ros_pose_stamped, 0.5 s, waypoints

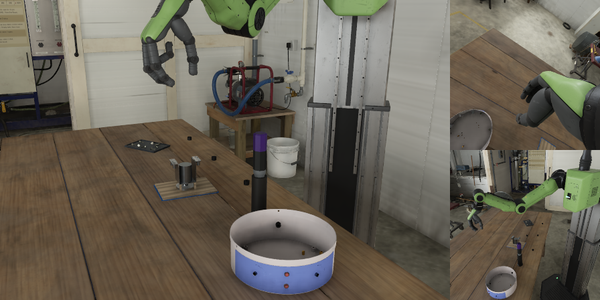R 658 -293 391, -17 30 -94, 62 -71 -34, 34, tips 15 22 124, 24 71 125, 6 71 125, -10 40 66. Base. Camera 1423 25 508, -91 -28 -31, -29 96 -1
pose: {position: {x: 0.6583, y: -0.2927, z: 0.3914}, orientation: {x: -0.923, y: -0.342, z: 0.026, w: 0.173}}
gripper: {position: 0.0338}
thumb: {thumb_x: 0.0151, thumb_y: 0.0223, thumb_z: 0.1242}
index: {index_x: 0.0237, index_y: 0.0712, index_z: 0.1251}
middle: {middle_x: 0.0063, middle_y: 0.0710, middle_z: 0.1251}
ring: {ring_x: -0.0099, ring_y: 0.0400, ring_z: 0.0657}
base: {forward: 0.0000, left: 0.0000, turn_left: 0.000}

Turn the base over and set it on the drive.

pose: {position: {x: 0.6170, y: -0.2316, z: 0.2750}, orientation: {x: -0.783, y: -0.589, z: 0.139, w: 0.143}}
gripper: {position: 0.0339}
thumb: {thumb_x: 0.0152, thumb_y: 0.0224, thumb_z: 0.1242}
index: {index_x: 0.0238, index_y: 0.0714, index_z: 0.1252}
middle: {middle_x: 0.0063, middle_y: 0.0712, middle_z: 0.1251}
ring: {ring_x: -0.0099, ring_y: 0.0400, ring_z: 0.0658}
